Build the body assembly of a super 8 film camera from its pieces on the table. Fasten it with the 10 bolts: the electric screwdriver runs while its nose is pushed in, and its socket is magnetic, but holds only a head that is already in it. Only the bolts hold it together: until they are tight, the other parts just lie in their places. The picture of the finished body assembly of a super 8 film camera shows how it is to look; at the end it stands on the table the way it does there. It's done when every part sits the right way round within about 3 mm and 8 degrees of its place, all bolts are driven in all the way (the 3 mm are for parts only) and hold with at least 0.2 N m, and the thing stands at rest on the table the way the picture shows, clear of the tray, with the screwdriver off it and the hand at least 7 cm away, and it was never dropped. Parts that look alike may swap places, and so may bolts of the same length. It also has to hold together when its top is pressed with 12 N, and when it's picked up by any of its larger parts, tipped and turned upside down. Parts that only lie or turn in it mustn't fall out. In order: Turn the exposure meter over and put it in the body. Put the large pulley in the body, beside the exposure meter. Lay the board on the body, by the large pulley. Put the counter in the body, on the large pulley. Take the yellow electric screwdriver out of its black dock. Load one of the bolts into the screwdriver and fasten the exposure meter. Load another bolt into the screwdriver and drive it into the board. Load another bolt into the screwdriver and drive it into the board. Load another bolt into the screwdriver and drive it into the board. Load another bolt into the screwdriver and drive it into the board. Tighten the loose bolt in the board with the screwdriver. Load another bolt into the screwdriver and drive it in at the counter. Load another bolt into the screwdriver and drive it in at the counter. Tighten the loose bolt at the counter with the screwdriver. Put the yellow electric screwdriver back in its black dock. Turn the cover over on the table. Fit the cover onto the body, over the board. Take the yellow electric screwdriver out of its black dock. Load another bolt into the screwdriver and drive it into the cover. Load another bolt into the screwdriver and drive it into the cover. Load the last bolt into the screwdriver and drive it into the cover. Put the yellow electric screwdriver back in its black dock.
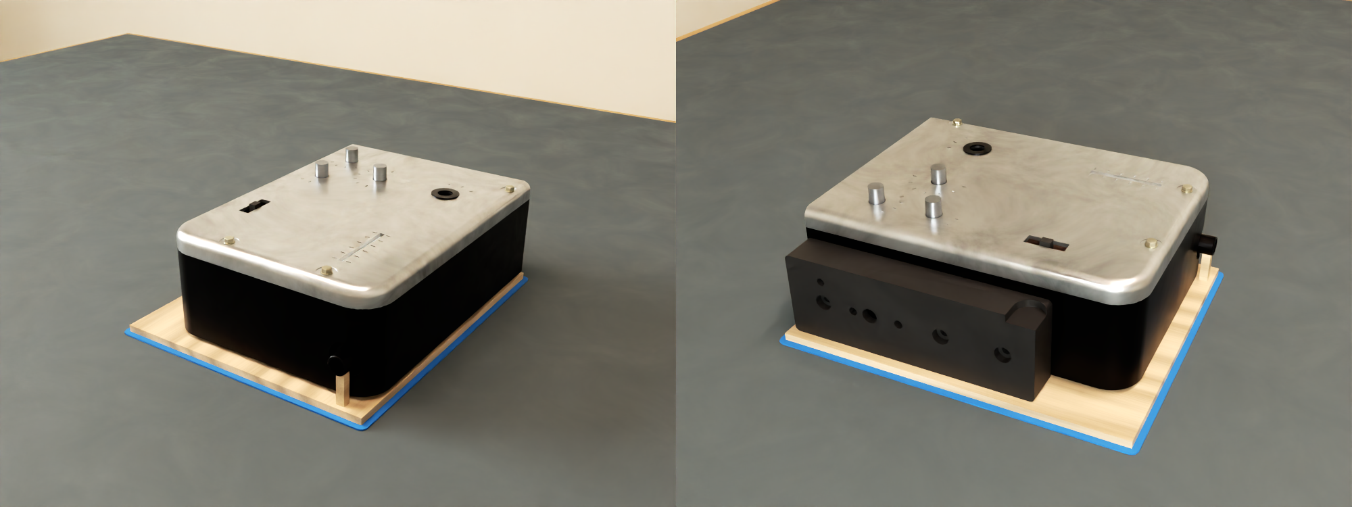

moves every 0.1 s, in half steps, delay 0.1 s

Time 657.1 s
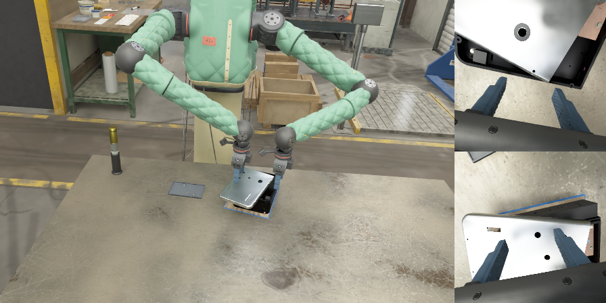C531 R525737595501600501531499595070e416618612 L566740589500600502531498595070e662661669

R499478504
R499478504
R500484502
R500490502
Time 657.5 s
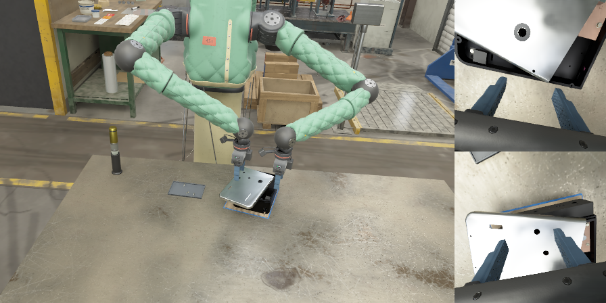C531 R525734595501600501531499595070e415616612 L566740589500600502531498595070e662661669

hold
hold
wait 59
R497496504 L499494504
R495496505500502498500 L499490504
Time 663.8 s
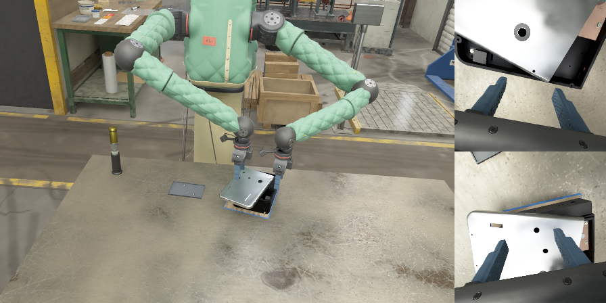C531 R525733595501600501531499595070e415615612 L566740589500600502531498595070e662661669

R491498507502504498500 L499480504
R487502508503506496500 L498472502
R484502510503510494500 L496468499500502498500
R484502512505512495500 L493466495502504498500
